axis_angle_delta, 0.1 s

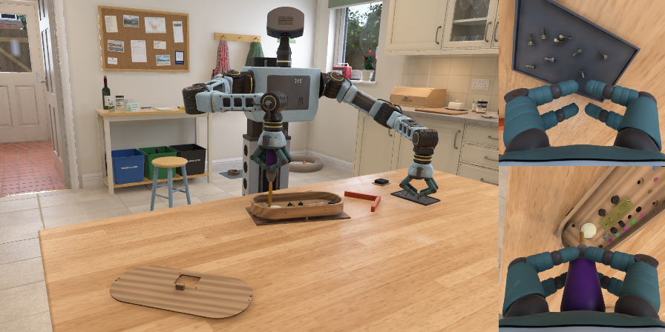R 511 -232 904, 1 0 -100, 77 64 1, 5, tips 19 -11 108, 19 11 108, -19 13 108, -19 -13 108. L 551 337 778, -2 2 -100, 78 63 0, 7, tips 19 12 109, 19 -12 109, -19 -12 109, -19 12 109. Base. Camera 1621 -702 1228, -91 32 -25, 33 94 2

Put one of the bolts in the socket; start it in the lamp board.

right position: -0.1 0.0 -0.3; gripper: 0.0; thumb: 0.0 1.0 -0.8; index: 0.0 -1.3 -1.1; middle: 0.0 -1.7 -1.5; ring: 0.0 1.6 -1.4
left position: 0.0 0.0 0.0; gripper: 0.8; thumb: 0.0 0.0 0.0; index: 0.0 0.0 0.0; middle: 0.0 0.0 0.0; ring: 0.0 0.0 0.0
base: 0.0 0.0 0.0
